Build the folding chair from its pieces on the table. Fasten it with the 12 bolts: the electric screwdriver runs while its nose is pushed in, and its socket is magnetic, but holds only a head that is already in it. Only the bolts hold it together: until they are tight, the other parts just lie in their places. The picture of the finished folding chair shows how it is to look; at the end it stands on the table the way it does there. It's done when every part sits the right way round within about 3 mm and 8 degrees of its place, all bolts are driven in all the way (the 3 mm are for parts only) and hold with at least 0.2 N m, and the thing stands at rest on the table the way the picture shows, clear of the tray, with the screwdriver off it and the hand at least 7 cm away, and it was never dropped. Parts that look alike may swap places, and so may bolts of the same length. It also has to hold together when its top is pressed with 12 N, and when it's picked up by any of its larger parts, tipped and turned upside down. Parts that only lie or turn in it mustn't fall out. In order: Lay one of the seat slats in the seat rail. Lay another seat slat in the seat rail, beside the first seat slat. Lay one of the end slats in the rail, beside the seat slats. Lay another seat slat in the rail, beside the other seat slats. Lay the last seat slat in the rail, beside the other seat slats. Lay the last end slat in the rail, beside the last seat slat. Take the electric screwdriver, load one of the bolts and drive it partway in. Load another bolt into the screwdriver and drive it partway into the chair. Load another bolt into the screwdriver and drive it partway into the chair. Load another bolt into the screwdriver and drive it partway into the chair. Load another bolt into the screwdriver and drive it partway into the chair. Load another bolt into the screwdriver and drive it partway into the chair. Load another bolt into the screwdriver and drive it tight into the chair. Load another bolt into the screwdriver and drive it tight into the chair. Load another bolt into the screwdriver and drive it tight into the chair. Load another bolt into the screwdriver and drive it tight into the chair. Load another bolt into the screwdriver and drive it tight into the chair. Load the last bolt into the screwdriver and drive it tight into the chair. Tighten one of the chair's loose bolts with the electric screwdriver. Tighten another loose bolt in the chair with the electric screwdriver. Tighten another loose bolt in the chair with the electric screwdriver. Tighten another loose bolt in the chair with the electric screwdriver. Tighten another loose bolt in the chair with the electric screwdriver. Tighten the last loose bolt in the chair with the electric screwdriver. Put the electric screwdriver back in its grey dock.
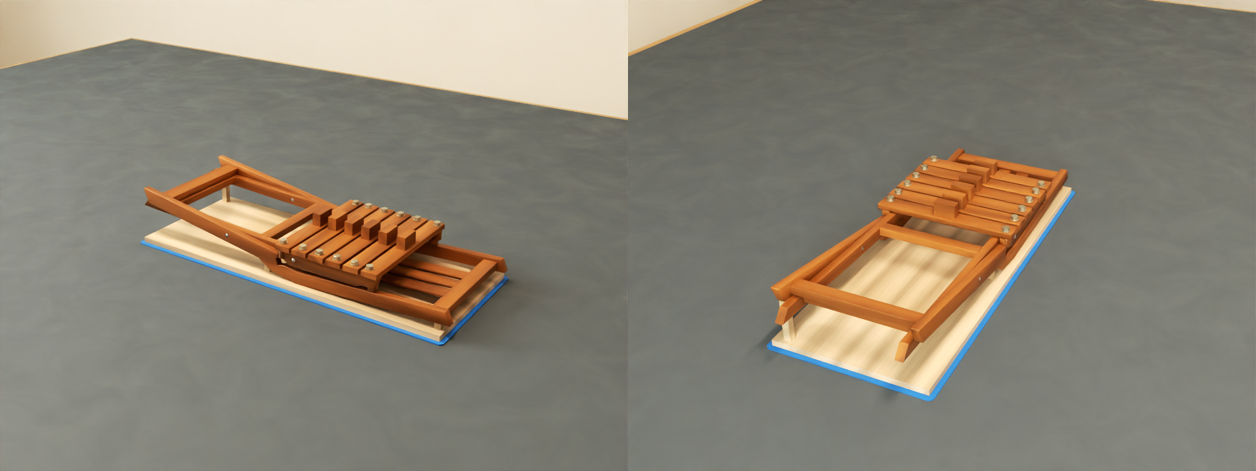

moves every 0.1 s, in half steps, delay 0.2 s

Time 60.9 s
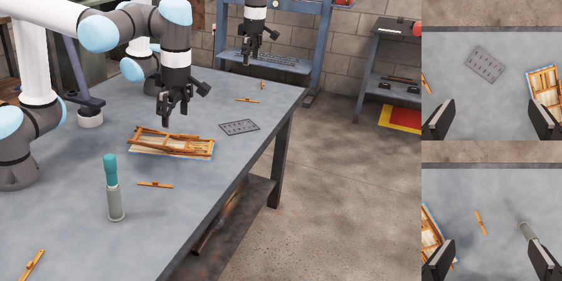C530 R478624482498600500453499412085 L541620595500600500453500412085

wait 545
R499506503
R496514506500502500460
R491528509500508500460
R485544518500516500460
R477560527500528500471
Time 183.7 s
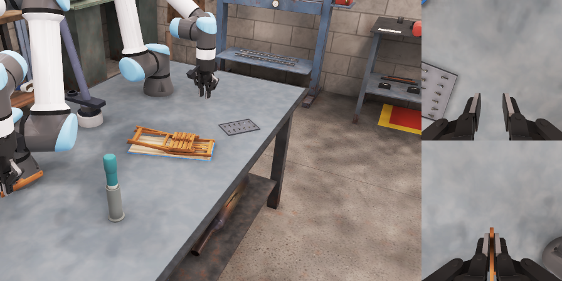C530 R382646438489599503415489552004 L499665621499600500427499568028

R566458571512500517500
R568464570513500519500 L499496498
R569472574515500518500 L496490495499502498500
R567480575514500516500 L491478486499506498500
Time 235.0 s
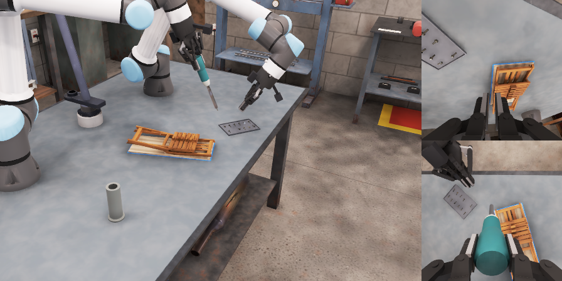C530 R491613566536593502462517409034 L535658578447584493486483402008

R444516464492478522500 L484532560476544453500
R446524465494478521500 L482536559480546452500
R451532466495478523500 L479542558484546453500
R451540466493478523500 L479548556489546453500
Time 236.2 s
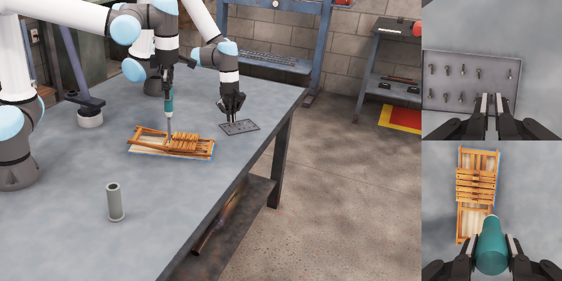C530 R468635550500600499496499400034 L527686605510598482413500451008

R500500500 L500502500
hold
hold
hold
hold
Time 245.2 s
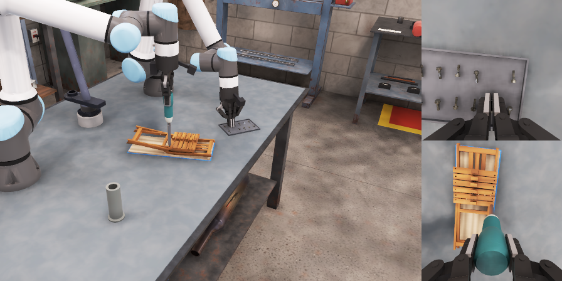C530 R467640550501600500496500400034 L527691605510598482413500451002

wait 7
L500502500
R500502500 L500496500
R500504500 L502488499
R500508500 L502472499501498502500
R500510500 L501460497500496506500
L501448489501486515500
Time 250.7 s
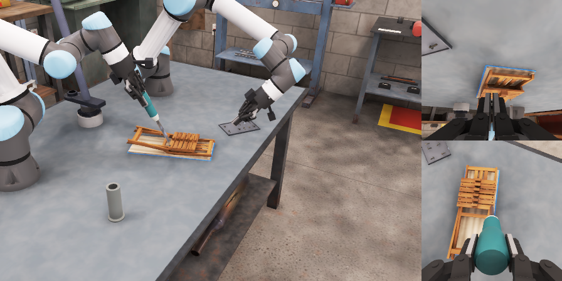C530 R448640548546589502497504400034 L528670570431572496506500400002

R502456506504506499500
R515442514504510501500
R543436521507516502500
R569440530511518501500
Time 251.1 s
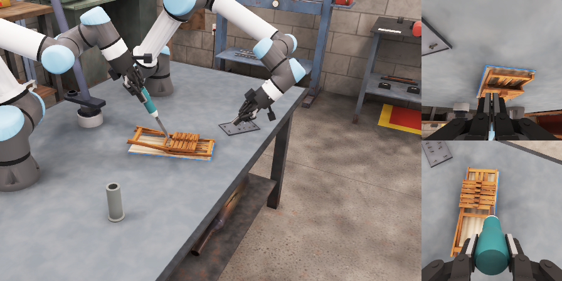C530 R448635549546589502495506400034 L528670570431572496506500400002

R585452535513520500500
R593462538512520498500
R596470535510518499500
R597474533510518499500
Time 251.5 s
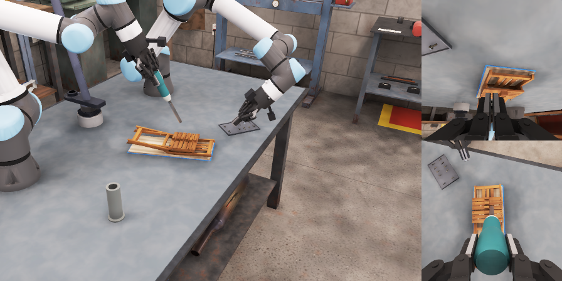C530 R461622555545589502481512403034 L528670570431572496506500400002

R599480532510520499500
R599488532511520496500
R594500528511518496500
R582512523510514499500
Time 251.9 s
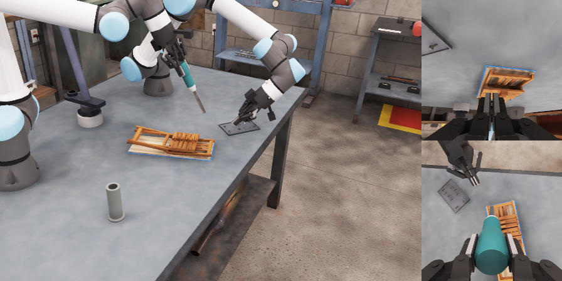C530 R483617562544590501466518408034 L528670570431572496506500400002

R560526516506508498500
R536532507503504497500
R520528502
R511516501
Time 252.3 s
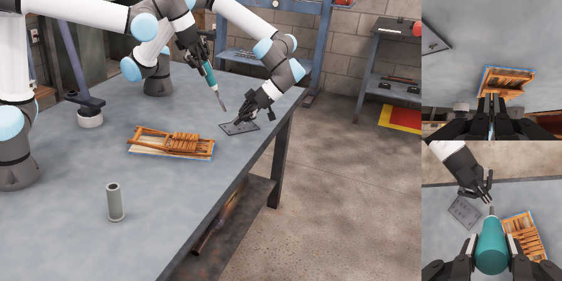C530 R500620568545590502456523413034 L528670570431572496506500400002

R504506501
hold
hold
hold
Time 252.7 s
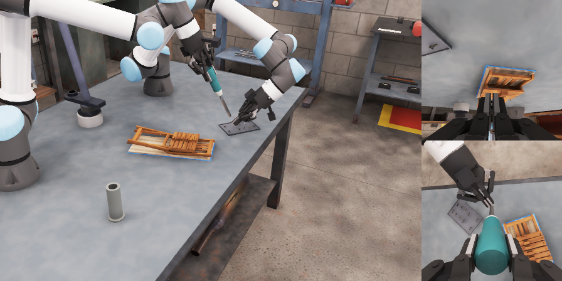C530 R503624568545589502456524414034 L528670570431572496506500400002

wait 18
L500498500
L497484497
L492466494
L492466494
L496482499
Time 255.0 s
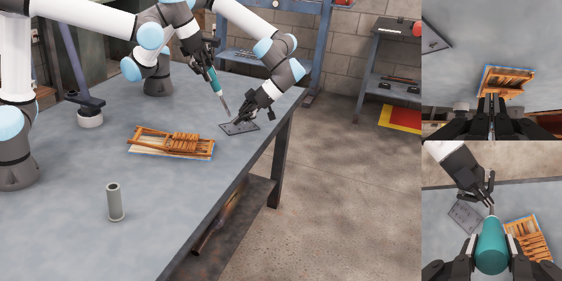C530 R503624568545589502456524414034 L528669570431572496506500400002

hold
L500498500
hold
hold
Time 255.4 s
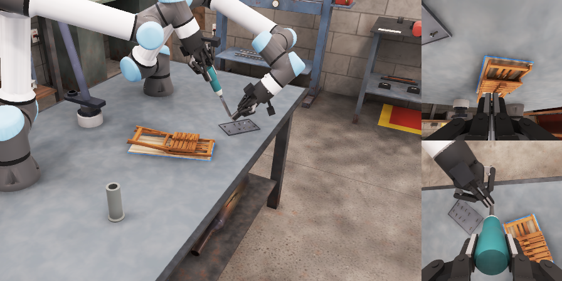C530 R503624568546589502456525414034 L527665570431572496506500400002

hold
R500500500497494499500
R500500500494486500500
R502500499491482499500
R500502500491482499500
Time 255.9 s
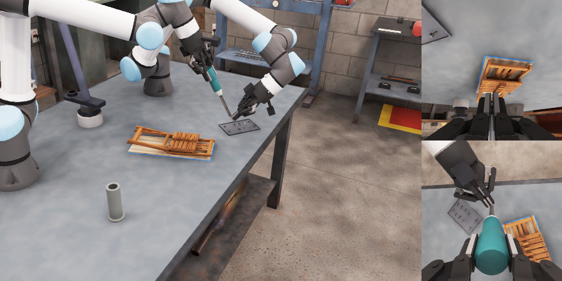C530 R503624568546589502459523412034 L527665569431572496506500400002

R500500500496492499500
R500500500503504501500
R500500500504508501500 L500500500
hold
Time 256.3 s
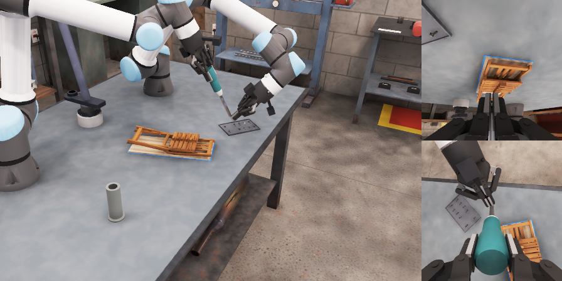C530 R503624568546589502467520408034 L527665569431572496506500400002

hold
R500500500
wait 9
L500500500500500500514
L500500500500500500503
hold
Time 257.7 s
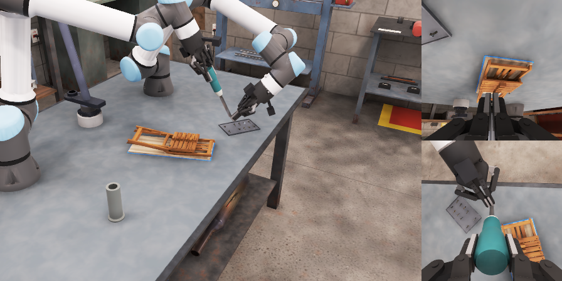C530 R503624568546589502464521409034 L527665569431572496506500400002

R498492501 L504496501
R496486499 L511488501
R489476499 L523476505506494498500
R482466497498498501500 L533468510513488496500
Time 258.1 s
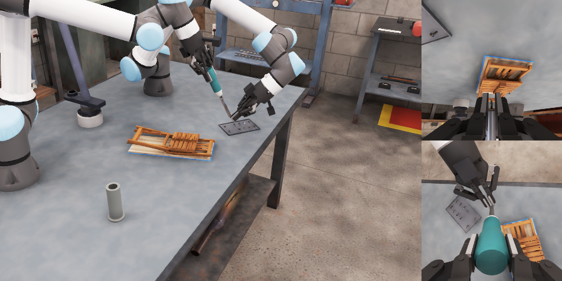C530 R503624568546589502464521409034 L527664569431572496506500400008

R473458494497496505500 L533472516525478492500
R466456486495492510500 L525484523537466485500
R457466479494488515500 L518494530544456481500
R453482473494486519500 L511502532546452478500
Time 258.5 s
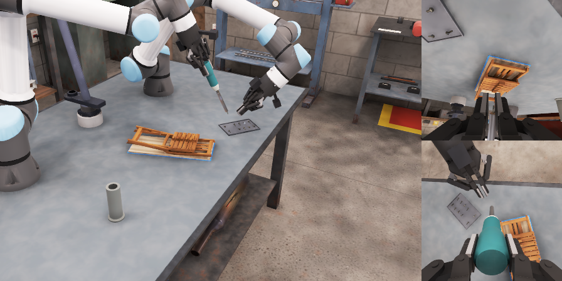C530 R499617567544590502465519408034 L533659572434575497516510402008

R452496470492486520500 L506510536544450479500
R452504470492484520500 L504514537541448478500
R454514469494484521500 L503518539540446474500
R455520467494486521500 L499520540537446473500
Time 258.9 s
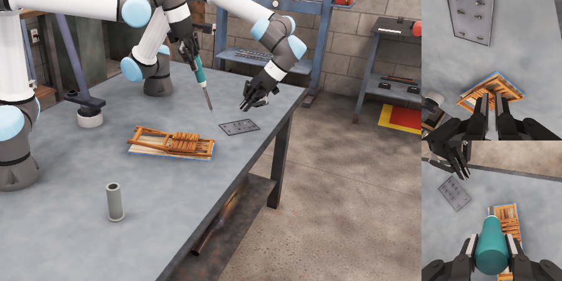C530 R489613562532595502473511404034 L536659579446584503551536422008

R458526468494484519500 L497522541535444473500
R460532469494484519500 L497526541533442472500
R467540471496486520500 L496528539530442471500
R473548475498486520500 L496528537528442470500
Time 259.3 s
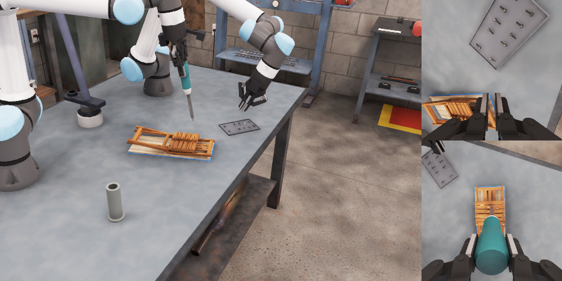C530 R479617555518598501484504401034 L536663588460591508584540462008

R482552483498488513500 L497532535524442471500
R490552489497492509500 L497538535523440469500
R496546495497496505500 L495546529520444470500
R499538498 L495552523514450472500
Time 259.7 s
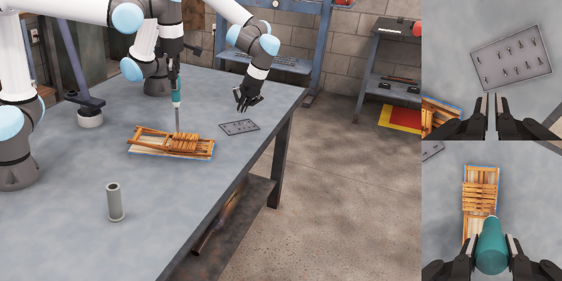C530 R473627550505600501494501400034 L536670596475596513597524511008

R500526500 L497554518510466480500
R500514500 L499554511504482488500
R500506500 L501542504502492493500
R500500500 L503524501
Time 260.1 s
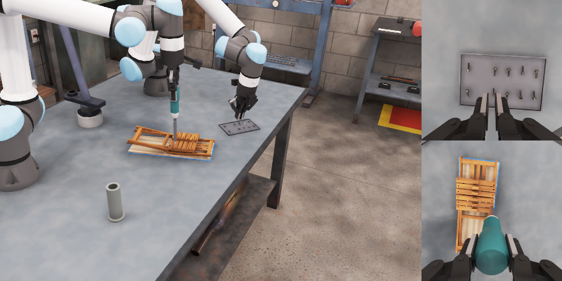C530 R473636549503600500496500400034 L535681601488598518588503547008

L500512500
hold
hold
hold
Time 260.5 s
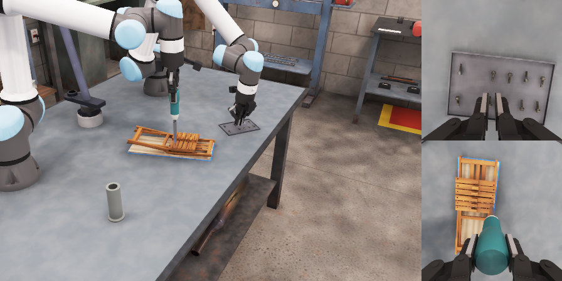C530 R473637549503600500496500400034 L535687602490598518587500550008

hold
hold
hold
hold
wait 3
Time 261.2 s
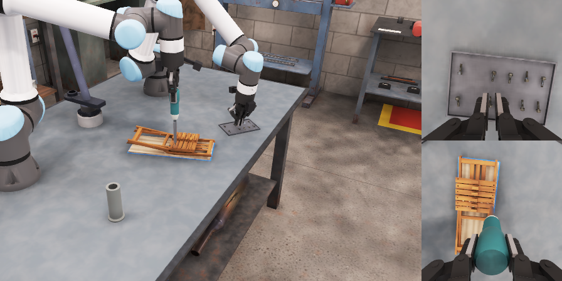C530 R473637549503600500496500400034 L535687602490598518587500550008

hold
hold
hold
hold
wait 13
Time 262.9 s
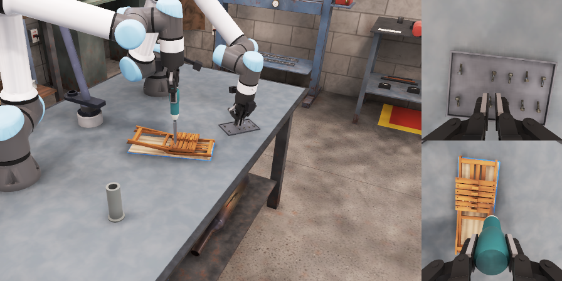C530 R473637549503600500496500400034 L535687602490598518587500550008

hold
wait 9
L500506500
L498512501
L498514501
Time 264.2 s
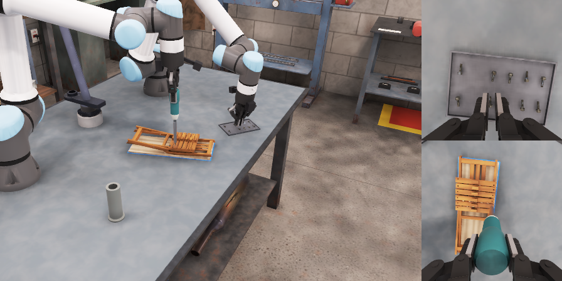C530 R473637549503600500496500400034 L535687602490598518587500550008

L497510499
L497510499
L500512500
hold
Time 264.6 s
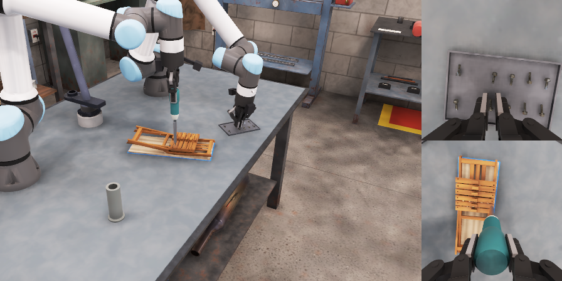C530 R473637549503600500496500400034 L535690602490598518587500550008

hold
L501504502500500500495
hold
hold
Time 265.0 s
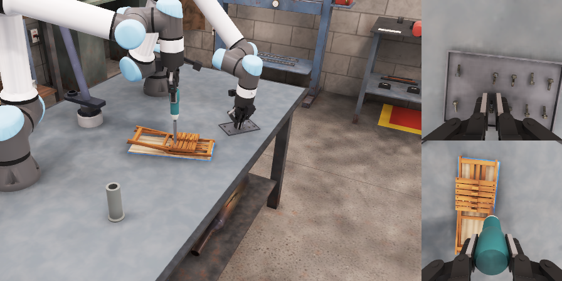C530 R473637549503600500496500400034 L535691602490598518587500550008

hold
hold
hold
hold
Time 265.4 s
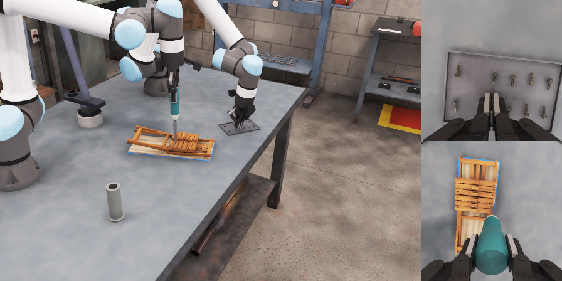C530 R473637549503600500496500400034 L535691602490598518587500550002

hold
hold
hold
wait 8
R500502500
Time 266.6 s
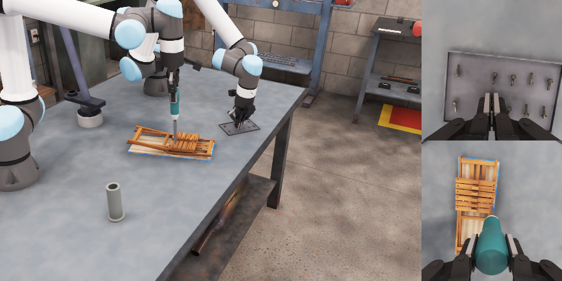C530 R473637549503600500496500400034 L535691602490598518587500550002

R498508501
R496514501
hold
hold
hold
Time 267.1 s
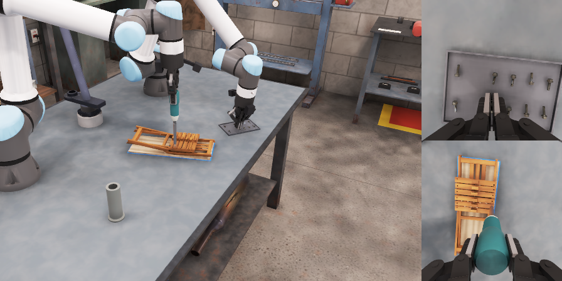C530 R472638549503600500496500400034 L535691602490598518587500550002

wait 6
R500500500
R500504500
R500508500
R502506499
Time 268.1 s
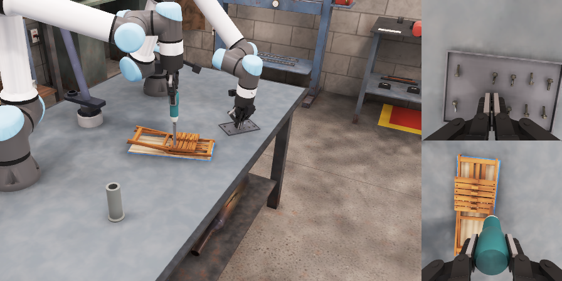C530 R472639549503600500496500400034 L535691602490598518587500550002

hold
hold
hold
L498504501
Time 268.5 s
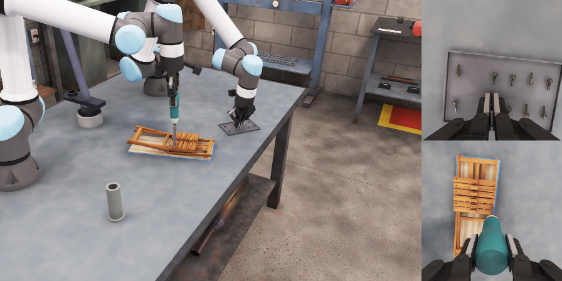C530 R472640549503600500496500400034 L535691602490598518587500550002

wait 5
R500500500
R500502500 L500498500
R500504500 L500490500
R500508500 L498476501
R498510501 L497462499498502501500
L497450492489510506500
L497442486478520510500
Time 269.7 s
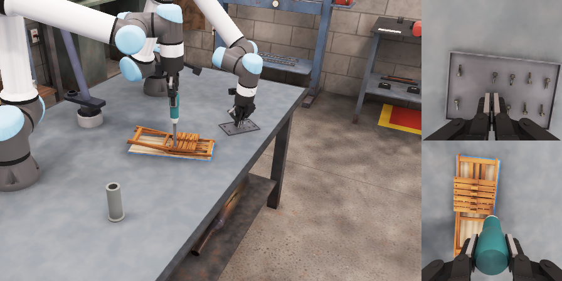C530 R472640549503600500496500400034 L534688602490598518587500550002

R500508500 L495442479468528513500
L492446469460532513500
L492454463456534513500
L490460459454536509500
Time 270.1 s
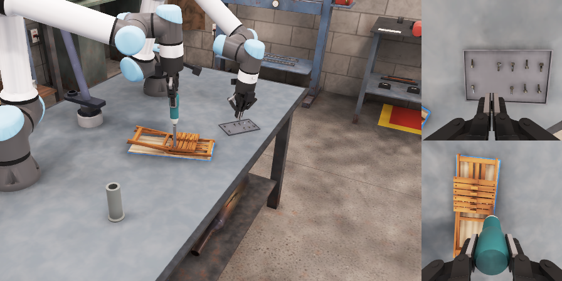C530 R472641549503600500496500400034 L534677599486599505592511537002

L488468458453536505500
L487472456451534504500
L487478456450532502500
L485482454449532498500
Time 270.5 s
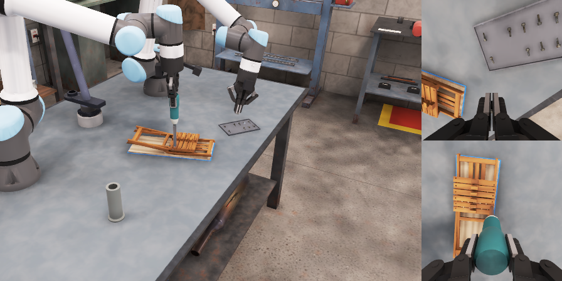C530 R472641549503600500496500400034 L531668590477595478597524505002

R500502500 L485488456448532494500
R497498499502500499500 L486496458449528492500
R492500488509500495500 L489508466455522492500
R485502473518500490500 L491518473461518492500
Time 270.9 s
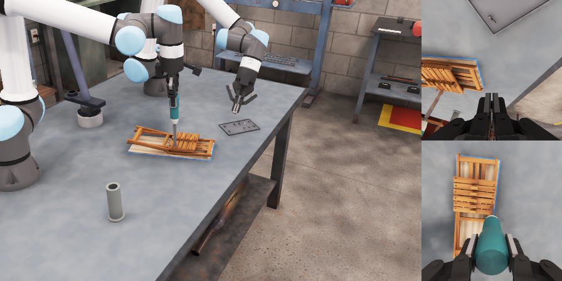C530 R472641549503600500496500400034 L528663581470582451594518473002

R481504462525500487500 L494528483473512494500
R478508454531500485500 L499532490482506497500
R478514453535500484500 L501528496491504499500
R480518454533500485500 L500516500
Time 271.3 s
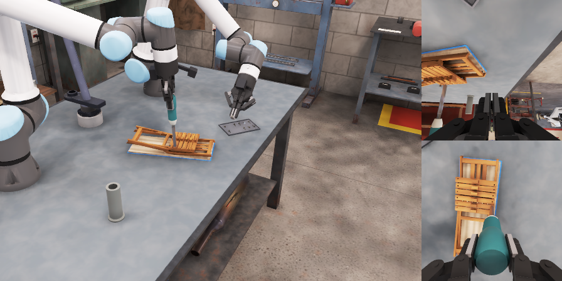C530 R470641544509599511496512401034 L526667575467568435590503457002

R480518460529500486500
R484518470523500488500 L500502500500498500500
R492506482513500494500
R501494489
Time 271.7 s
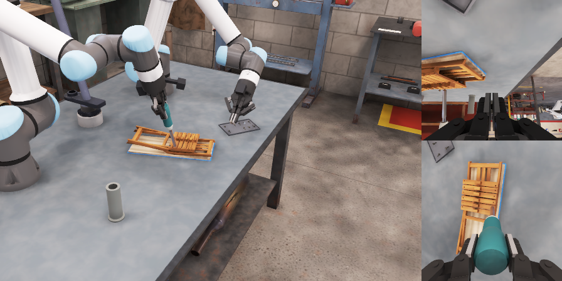C530 R465644534521591535499536407034 L526671574466566433589501455002

R508482491
R511474488
R508480491
R503492497502500499500
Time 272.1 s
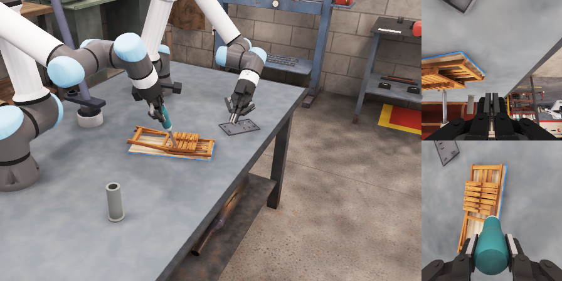C530 R464643531523589540500542409034 L526671574466566433590501456002

hold
hold
R500498500
hold
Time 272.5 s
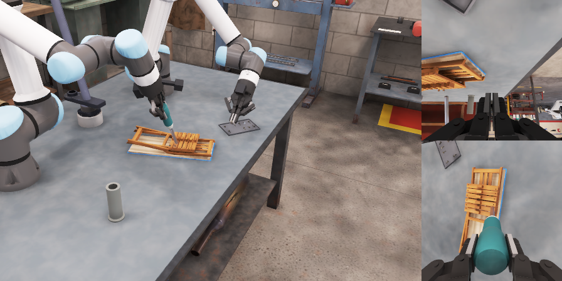C530 R465641529523588541500542409034 L526671574466566433590501456002

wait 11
R499490496
R499478492
R508460491500498500500
R521446493498496501500
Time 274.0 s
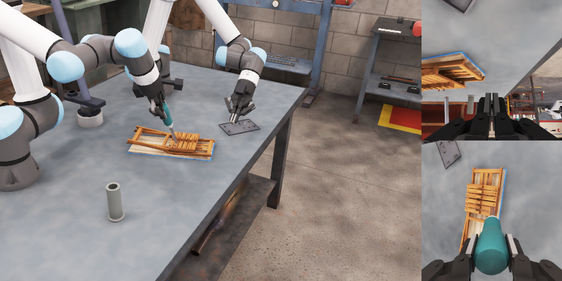C530 R465639529524588541500542409034 L526671574466566433590501456002

R544438504497492499500
R568442520497490497500
R584450529497490497500
R589456533499490496500
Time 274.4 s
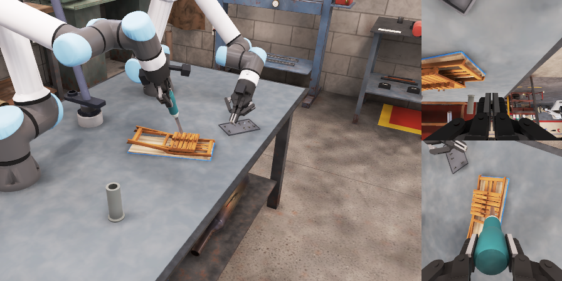C530 R472628529522589540504540409034 L526671574466566433590501456002

R590462537500492494500
R594466540498492494500
R592476543499490496500
R593486545499490496500
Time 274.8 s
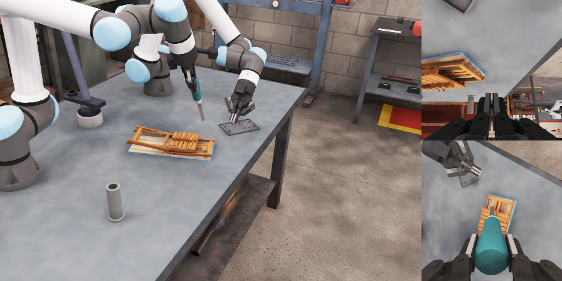C530 R492619537521589539511538408034 L526671574466566433590501456002

R582498542498492494500
R571510542498492494500
R549522534
R530532526501498497500
